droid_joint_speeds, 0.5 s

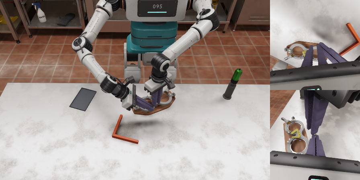R joints 60 32 -64 71 -72 64 -66, 555 -42 83, 2 76 -65, 100 -3 0, 2. L joints 102 -4 -118 56 -63 74 93, 541 -18 112, 0 0 -100, 64 -77 0, 15. Torso joints 327. Base. Camera 1245 -138 984, -67 2 -74, 2 100 0

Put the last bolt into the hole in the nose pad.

[0.00, 0.00, 0.00, 0.00, 0.00, 0.00, 0.00, 1.00, 0.04, -0.10, -0.17, -0.19, 0.23, -0.02, 1.11, 0.88, -0.003, 0.000, 0.000, 0.000]
